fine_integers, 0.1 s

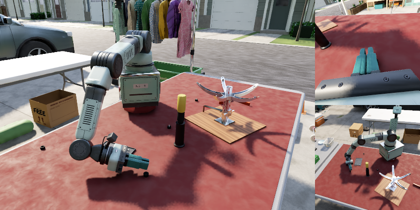R -49 -594 41, 95 -20 -25, -20 -98 0, 6. Camera -134 -1239 548, 18 90 -40, 98 -19 1
-4918,-59388,4098,23818,-2491,18368,601

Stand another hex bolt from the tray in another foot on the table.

-5068,-59895,4047,23813,-2493,18353,3
